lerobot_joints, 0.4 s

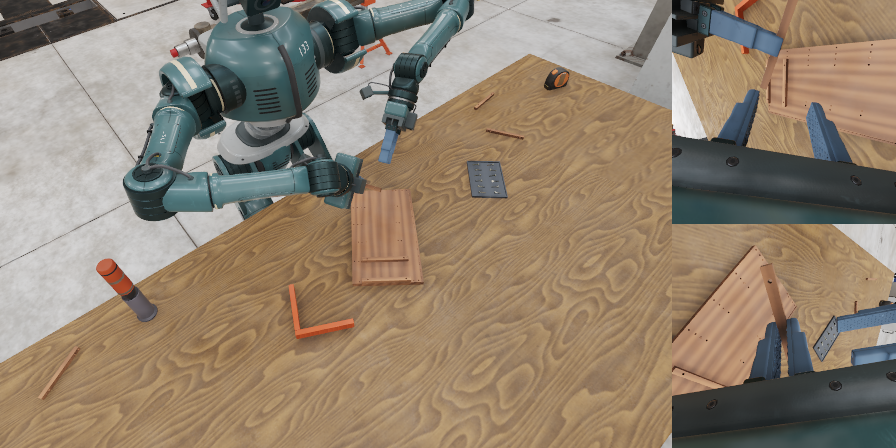R joints 96 37 -100 103 -47 57 26, 387 -3 176, -30 64 -71, -31 64 70, 8. L joints 108 59 -105 133 -90 41 -72, 391 80 209, 30 -62 -73, -43 59 -68, 50. Torso joints 324. Base. Camera 926 -431 851, -54 35 -76, 62 78 -7
{"right_j1.pos": 95.8, "right_j2.pos": 36.8, "right_j3.pos": -99.9, "right_j4.pos": 103.1, "right_j5.pos": -47.1, "right_j6.pos": 57.3, "right_j7.pos": 25.8, "right_grip.pos": 8, "left_j1.pos": 108.3, "left_j2.pos": 59.5, "left_j3.pos": -105.5, "left_j4.pos": 132.7, "left_j5.pos": -90.3, "left_j6.pos": 41.2, "left_j7.pos": -71.6, "left_grip.pos": 45, "t1.pos": 323.8, "forward.pos": 0.0, "left.pos": 0.0, "turn_left.pos": 0.0}

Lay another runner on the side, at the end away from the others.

{"right_j1.pos": 96.5, "right_j2.pos": 37.6, "right_j3.pos": -98.3, "right_j4.pos": 103.0, "right_j5.pos": -48.0, "right_j6.pos": 60.1, "right_j7.pos": 20.5, "right_grip.pos": 0, "left_j1.pos": 108.1, "left_j2.pos": 71.2, "left_j3.pos": -105.9, "left_j4.pos": 130.4, "left_j5.pos": -80.0, "left_j6.pos": 51.1, "left_j7.pos": -64.4, "left_grip.pos": 45, "t1.pos": 323.9, "forward.pos": -0.1, "left.pos": 0.0, "turn_left.pos": 0.0}
